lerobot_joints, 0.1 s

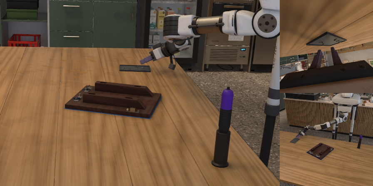R joints 36 80 108 76 158 68 -100, 544 -676 46, 66 -53 -53, 62 78 0, 30. Torso joints 638. Base. Camera 886 1453 591, -14 -94 -31, -99 14 5
{"j1.pos": 36.2, "j2.pos": 80.4, "j3.pos": 107.7, "j4.pos": 75.8, "j5.pos": 157.6, "j6.pos": 68.4, "j7.pos": -99.8, "grip.pos": 27, "t1.pos": 637.6, "forward.pos": 0.0, "left.pos": 0.0, "turn_left.pos": 0.0}

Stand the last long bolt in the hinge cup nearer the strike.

{"j1.pos": 38.5, "j2.pos": 82.1, "j3.pos": 109.3, "j4.pos": 73.8, "j5.pos": 156.0, "j6.pos": 68.9, "j7.pos": -101.7, "grip.pos": 27, "t1.pos": 632.1, "forward.pos": 0.0, "left.pos": -0.1, "turn_left.pos": 0.0}
